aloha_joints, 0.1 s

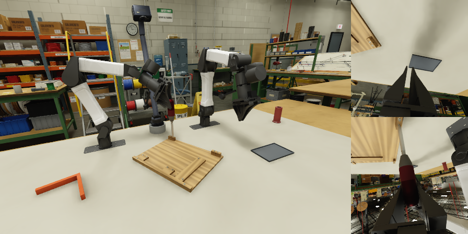R joints 81 -20 120 26 115 17, 172 32 953, 52 65 -54, -78 63 0, 35. L joints 0 0 100 63 90 0, 363 299 902, 31 0 -95, 0 100 0, 11. Camera 891 -222 1161, -88 34 -33, 38 93 -5
[0.005, -0.004, 1.741, 1.094, 1.572, 0.005, 0.15, 1.413, -0.343, 2.100, 0.456, 1.999, 0.301, 0.46]

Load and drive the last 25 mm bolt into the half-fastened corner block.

[0.005, -0.004, 1.741, 1.094, 1.572, 0.005, 0.15, 1.415, -0.343, 2.101, 0.460, 2.001, 0.307, 0.33]
